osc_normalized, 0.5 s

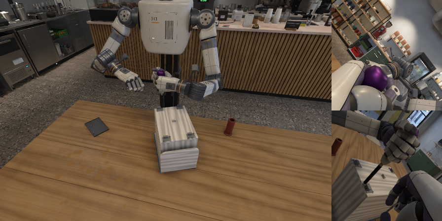R 442 -62 270, 12 32 -94, 33 88 34, 4, tips 17 33 107, 18 61 108, 7 43 74, -10 40 66, -21 39 59. L 403 20 373, -72 -69 9, -69 71 -8, 0, tips 36 -65 102, 20 -35 71, 5 -34 70, -9 -32 64, -22 -31 61. Base. Camera 1103 223 712, -77 -16 -62, -21 98 0

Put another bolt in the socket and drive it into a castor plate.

[0.000, 0.000, 0.000, 0.000, 0.000, 0.000, 0.93, 0.000, 0.000, 0.000, 0.000, 0.000, 0.000, 0.000, 0.000, 0.000, 0.000, 0.000, 0.000, 0.000, 0.000, 0.000, -0.002, 0.000, -0.012, 0.000, 0.000, 0.000, 1.00, 0.000, 0.000, 0.000, 0.000, 0.000, 0.000, 0.000, 0.000, 0.000, 0.000, 0.000, 0.000, 0.000, 0.000, 0.000, 0.000, 0.000, 0.000]
